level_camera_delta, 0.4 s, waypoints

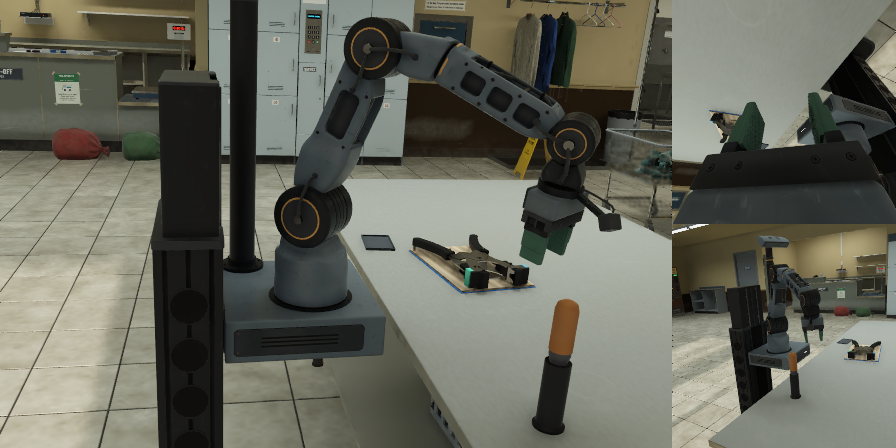R 354 335 1021, -6 99 15, -75 5 -66, 56. Base. Camera 567, 1 29 96, 100 -5 0

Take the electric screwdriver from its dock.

R495500351484481492500
